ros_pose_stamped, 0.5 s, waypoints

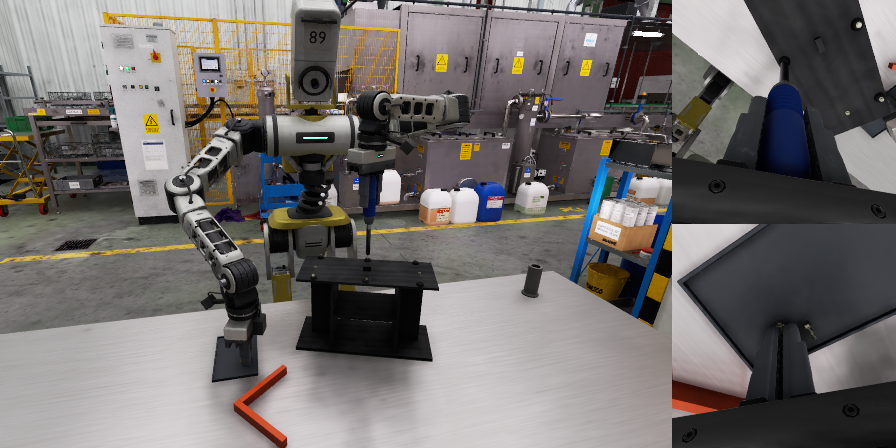R 524 -230 15, 0 0 -100, -96 29 0, 2. L 442 70 344, -2 0 -100, 50 -87 -1, 29. Base. Camera 1197 -186 570, -92 21 -34, 22 97 1
right_pose: {position: {x: 0.5242, y: -0.2304, z: 0.0150}, orientation: {x: 0.596, y: -0.803, z: 0.002, w: 0.002}}
right_gripper: {position: 0.0018}
left_pose: {position: {x: 0.4417, y: 0.0697, z: 0.3445}, orientation: {x: -0.966, y: -0.258, z: 0.008, w: 0.001}}
left_gripper: {position: 0.0290}
base: {forward: 0.0000, left: 0.0000, turn_left: 0.000}

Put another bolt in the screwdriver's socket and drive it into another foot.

right_pose: {position: {x: 0.5242, y: -0.2304, z: 0.0142}, orientation: {x: 0.592, y: -0.806, z: 0.002, w: 0.002}}
right_gripper: {position: 0.0000}
left_pose: {position: {x: 0.4414, y: 0.0690, z: 0.3387}, orientation: {x: -0.966, y: -0.258, z: 0.007, w: -0.003}}
left_gripper: {position: 0.0004}
